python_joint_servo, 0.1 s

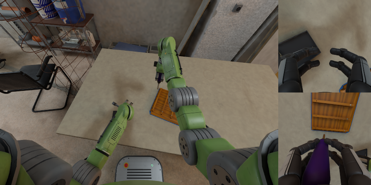R joints -6 31 45 28 131 132 -26, 636 -144 978, -3 0 -100, -96 29 3, 10, tips 19 -19 145, 18 6 145, -18 7 145, -18 -20 146. L joints -25 -39 64 64 136 77 -23, 480 107 819, 50 14 -85, 76 -55 35, 24, tips 18 20 130, 18 -20 131, -18 -20 130, -18 20 131. Torso joints 760. Base. Head 0 56. Camera 105 0 1594, 56 0 -83, 0 -100 0
right.servo_j([-0.097, 0.537, 0.784, 0.486, 2.291, 2.312, -0.459])
right.gripper.move(0.010)
right.move_thumb(0.019, -0.019, 0.145)
right.move_index(0.018, 0.006, 0.145)
right.move_middle(-0.018, 0.007, 0.145)
right.move_ring(-0.018, -0.020, 0.146)
left.servo_j([-0.432, -0.687, 1.114, 1.119, 2.382, 1.347, -0.404])
left.gripper.move(0.024)
left.move_thumb(0.018, 0.020, 0.130)
left.move_index(0.018, -0.020, 0.131)
left.move_middle(-0.018, -0.020, 0.130)
left.move_ring(-0.018, 0.020, 0.131)
torso.move(0.760)
base.move(0.000, 0.000, 0.000)
head.move(0.000, 0.977)

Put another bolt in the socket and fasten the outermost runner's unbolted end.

right.servo_j([-0.038, 0.634, 0.654, 0.477, 2.359, 2.201, -0.447])
right.gripper.move(0.000)
right.move_thumb(0.017, -0.002, 0.138)
right.move_index(0.022, -0.020, 0.129)
right.move_middle(-0.014, -0.015, 0.133)
right.move_ring(-0.014, 0.006, 0.134)
left.servo_j([-0.350, -0.605, 1.158, 1.040, 2.480, 1.572, -0.407])
left.gripper.move(0.030)
left.move_thumb(0.018, 0.023, 0.130)
left.move_index(0.018, -0.023, 0.131)
left.move_middle(-0.018, -0.023, 0.130)
left.move_ring(-0.018, 0.023, 0.131)
